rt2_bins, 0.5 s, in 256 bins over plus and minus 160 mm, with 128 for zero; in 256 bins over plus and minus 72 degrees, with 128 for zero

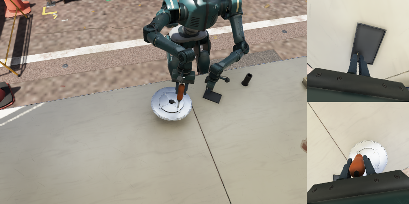R 629 -308 1043, 24 -9 -97, -35 -94 0, 32. L 482 -32 788, 0 0 -100, 77 -64 0, 7. Base. Camera 1240 -597 1914, -55 13 -83, 22 97 0

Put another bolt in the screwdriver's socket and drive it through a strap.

0 128 128 122 128 128 128 254 128 128 128 128 128 128 236 128 128 128
